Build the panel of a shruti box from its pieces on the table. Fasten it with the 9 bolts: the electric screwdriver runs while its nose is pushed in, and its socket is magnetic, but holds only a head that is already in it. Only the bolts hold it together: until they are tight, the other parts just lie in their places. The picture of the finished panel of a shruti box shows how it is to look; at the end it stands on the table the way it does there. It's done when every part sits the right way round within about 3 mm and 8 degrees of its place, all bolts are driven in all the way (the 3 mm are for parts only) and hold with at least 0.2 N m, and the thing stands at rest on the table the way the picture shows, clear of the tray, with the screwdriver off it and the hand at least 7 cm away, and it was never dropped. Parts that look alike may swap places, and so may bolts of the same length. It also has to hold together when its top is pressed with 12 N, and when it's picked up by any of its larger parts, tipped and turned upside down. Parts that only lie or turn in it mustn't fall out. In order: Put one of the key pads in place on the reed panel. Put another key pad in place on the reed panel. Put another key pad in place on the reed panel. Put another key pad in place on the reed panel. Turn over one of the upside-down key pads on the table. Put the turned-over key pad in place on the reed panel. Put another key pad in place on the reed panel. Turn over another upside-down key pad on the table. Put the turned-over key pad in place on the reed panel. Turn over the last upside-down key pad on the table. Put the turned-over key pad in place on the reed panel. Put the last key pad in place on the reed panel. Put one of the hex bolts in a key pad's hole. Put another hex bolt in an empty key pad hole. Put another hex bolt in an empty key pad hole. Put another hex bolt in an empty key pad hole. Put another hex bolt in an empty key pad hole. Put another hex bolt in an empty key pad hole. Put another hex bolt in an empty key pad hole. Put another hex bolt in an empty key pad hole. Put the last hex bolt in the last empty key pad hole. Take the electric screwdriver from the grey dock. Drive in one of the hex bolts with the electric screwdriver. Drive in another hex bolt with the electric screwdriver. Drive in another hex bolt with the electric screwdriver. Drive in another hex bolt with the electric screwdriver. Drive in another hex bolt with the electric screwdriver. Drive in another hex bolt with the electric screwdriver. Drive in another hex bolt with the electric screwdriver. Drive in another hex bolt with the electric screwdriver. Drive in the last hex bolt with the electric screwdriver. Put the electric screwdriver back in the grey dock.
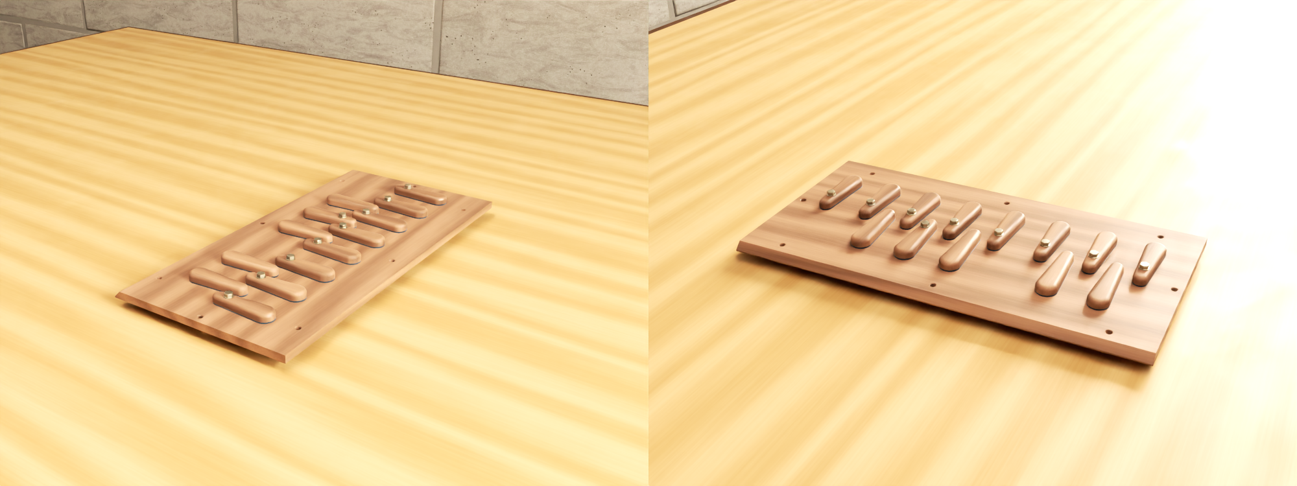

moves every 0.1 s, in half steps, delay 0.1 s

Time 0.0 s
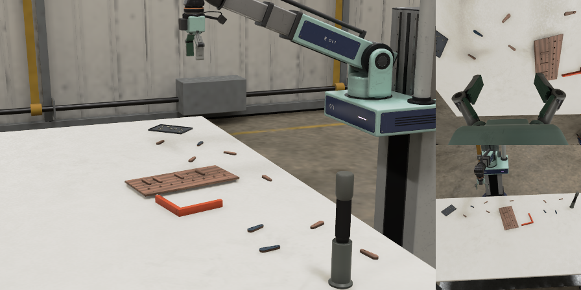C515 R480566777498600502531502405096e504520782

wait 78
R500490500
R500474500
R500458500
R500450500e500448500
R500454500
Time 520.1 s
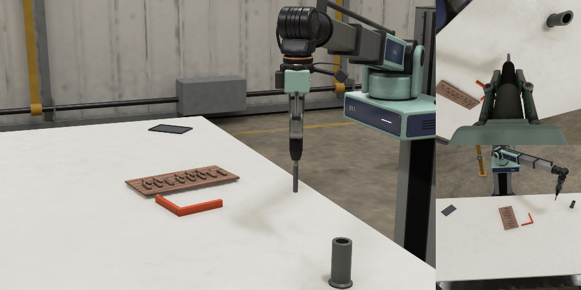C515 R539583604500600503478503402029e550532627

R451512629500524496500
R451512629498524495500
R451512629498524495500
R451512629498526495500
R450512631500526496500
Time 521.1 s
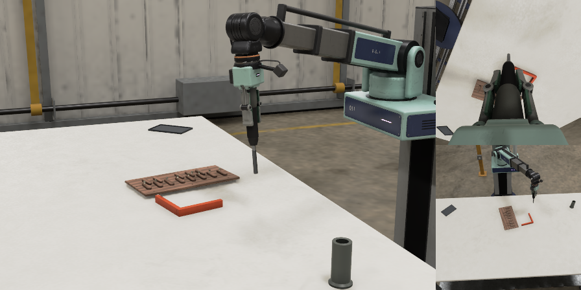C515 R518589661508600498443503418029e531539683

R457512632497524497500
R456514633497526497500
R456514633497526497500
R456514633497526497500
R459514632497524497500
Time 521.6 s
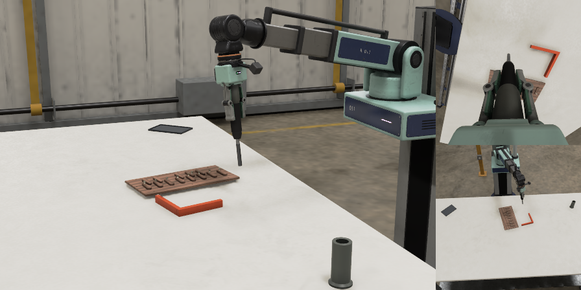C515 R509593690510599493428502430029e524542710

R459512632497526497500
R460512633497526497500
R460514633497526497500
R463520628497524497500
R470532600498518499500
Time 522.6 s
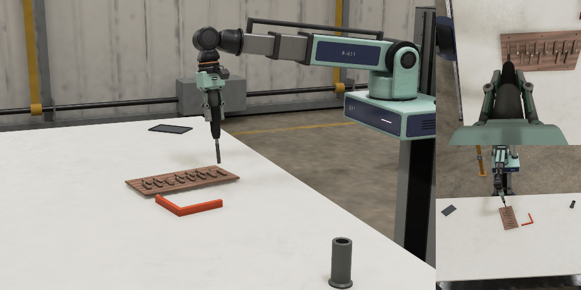C515 R497604731511598486413503452029e515553745

R500500500
hold
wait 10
R500500500498500499500
R500504500
R498506499
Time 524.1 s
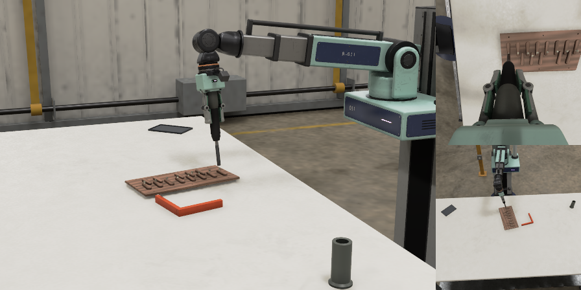C515 R497605731511598486413503451029e515553745

R498506499
hold
R499502502
R499502502
hold
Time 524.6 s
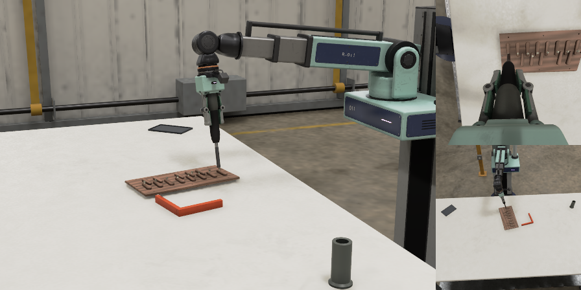C515 R496607731511598486413503451029e515554746

R502502501
R500498500
hold
hold
hold
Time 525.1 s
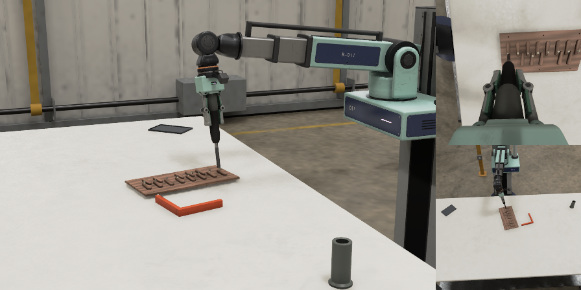C515 R496607731511598486413503451029e514554746

hold
hold
hold
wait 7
R503500499
R503500497
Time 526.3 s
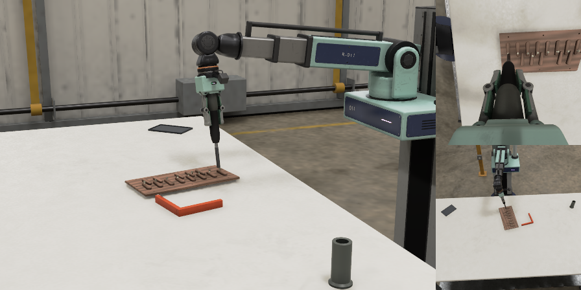C515 R496607731511598486413503451029e515554746

R505502493
R503502493
R504502491
R502502490
R506500485503502503500
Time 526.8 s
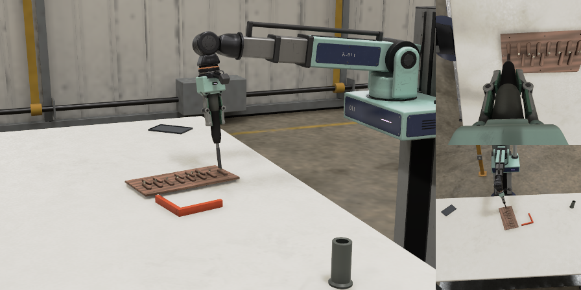C515 R497607730512598487413504451029e515554744

R509498480508502508500
R510498476512500512500
R511500474514500513500
R510500476516500513500
R510502476514500513500
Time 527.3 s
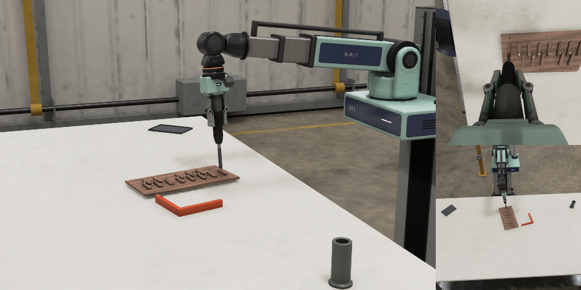C515 R500606726507600498412505452029e520553735

R507502483511500511500
R501502492
R498500499
hold
hold
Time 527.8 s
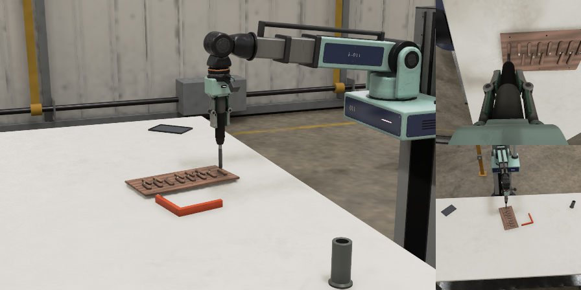C515 R501606724502600504412504452029e523553731

hold
hold
R498502499
hold
hold
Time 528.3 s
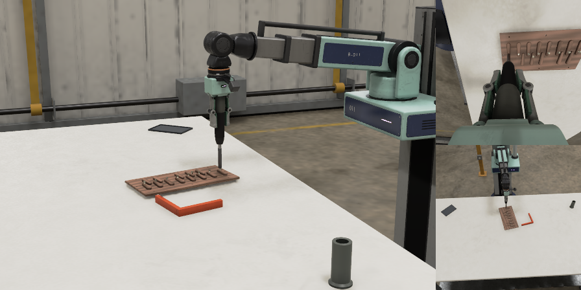C515 R501606724502600504412503452029e523553731

hold
hold
hold
hold
hold
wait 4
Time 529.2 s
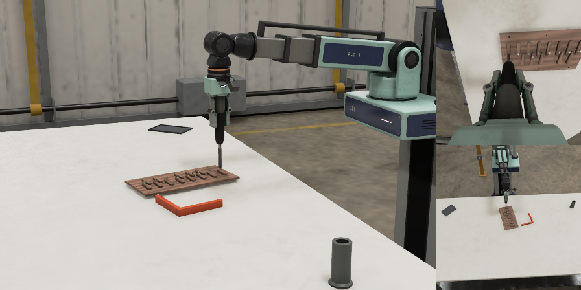C515 R501606724502600504412503452029e523553731

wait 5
R498502499
R496502498
R496500498
hold
hold
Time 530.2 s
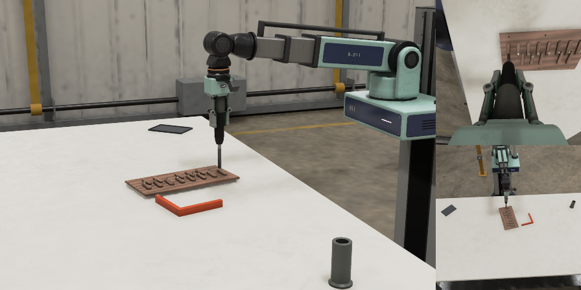C515 R500606724502600504412503452029e523553731

hold
hold
hold
hold
hold
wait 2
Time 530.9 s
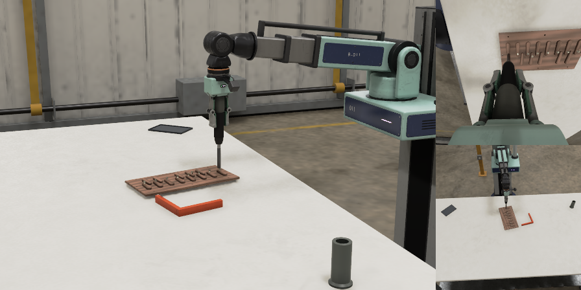C515 R500606724501600504412503452029e523553731

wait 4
R500502500
R500504500
R503506499
R503508499
hold
R500506500
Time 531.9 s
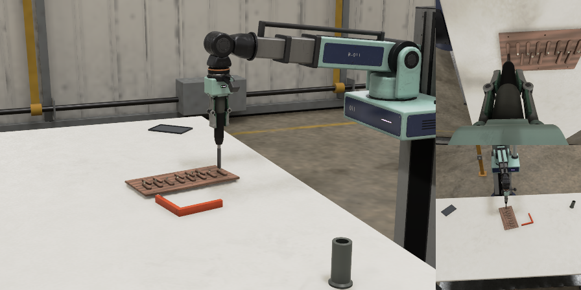C515 R501606724501600504412503452029e524554731

R498506499
R498508499
hold
hold
R500506500
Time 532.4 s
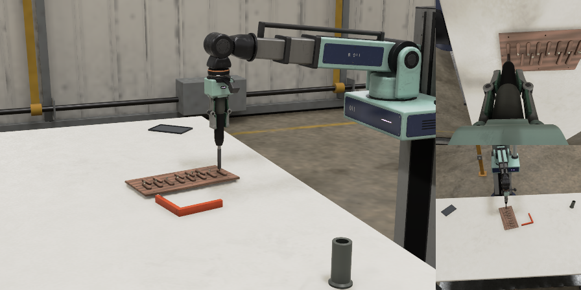C515 R501607724501600504412503452029e523554731

hold
R500508500
hold
hold
hold
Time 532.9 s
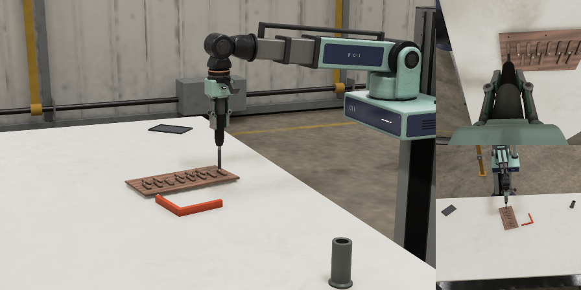C515 R501607724501600504412503452029e523554731

hold
hold
hold
hold
hold
